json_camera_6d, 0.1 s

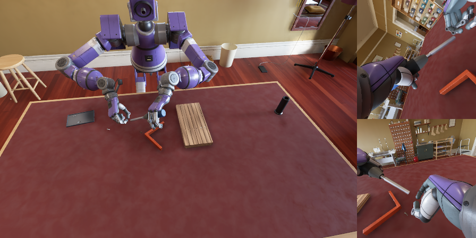R -260 8 949, 64 63 44, -21 69 -69, 1, tips 18 35 106, 18 59 108, 6 43 74, -10 40 66. L -91 28 854, 15 95 28, 65 -31 69, 0, tips 19 -67 115, 22 -74 125, 5 -43 121, -13 -61 121. Base. Camera 789, 2 -68 -73
{"right": {"position": [-0.260, 0.008, 0.949], "rotation": [0.739, -0.356, -0.572, -0.205, 0.690, -0.694], "gripper": 0.001, "thumb": [0.018, 0.035, 0.106], "index": [0.018, 0.059, 0.108], "middle": [0.006, 0.043, 0.074], "ring": [-0.010, 0.040, 0.066]}, "left": {"position": [-0.091, 0.028, 0.854], "rotation": [-0.744, -0.074, 0.665, 0.651, -0.305, 0.695], "gripper": 0.000, "thumb": [0.019, -0.067, 0.115], "index": [0.022, -0.074, 0.125], "middle": [0.005, -0.043, 0.121], "ring": [-0.013, -0.061, 0.121]}, "base": [0.000, 0.000, 0.000]}

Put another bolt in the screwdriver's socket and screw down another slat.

{"right": {"position": [-0.260, 0.008, 0.949], "rotation": [0.739, -0.357, -0.572, -0.205, 0.690, -0.694], "gripper": 0.001, "thumb": [0.018, 0.035, 0.106], "index": [0.018, 0.058, 0.107], "middle": [0.006, 0.043, 0.074], "ring": [-0.010, 0.040, 0.065]}, "left": {"position": [-0.095, 0.058, 0.827], "rotation": [-0.704, -0.128, 0.699, 0.703, -0.271, 0.658], "gripper": 0.000, "thumb": [0.022, -0.092, 0.095], "index": [0.022, -0.065, 0.124], "middle": [0.005, -0.037, 0.118], "ring": [-0.013, -0.061, 0.121]}, "base": [0.000, 0.000, 0.000]}
